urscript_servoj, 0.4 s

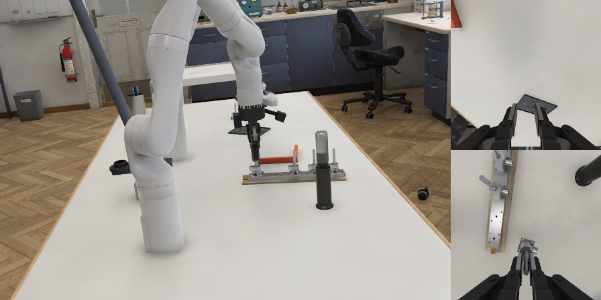R joints 47 25 1 114 0 42 -47, 320 -55 123, 0 -1 -100, 0 -100 1, 10. L joints -21 26 -44 130 56 54 31, 365 390 133, 6 42 -90, -99 11 -2, 28. Camera 217 -1520 623, 1 95 -31, 99 -4 -10
servoj([0.8243, 0.4288, 0.0093, 1.9962, 0.0082, 0.7258, -0.8210]) # right
rq_move(225) # right
servoj([-0.3591, 0.4502, -0.7738, 2.2653, 0.9737, 0.9501, 0.5450]) # left
rq_move(173) # left

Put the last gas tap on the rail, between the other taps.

servoj([0.9039, 0.5426, -0.0266, 1.8188, 0.0320, 0.7917, -0.8207]) # right
rq_move(254) # right
servoj([-0.7093, 0.4249, -0.6725, 2.1959, 0.8349, 0.8629, 0.7261]) # left
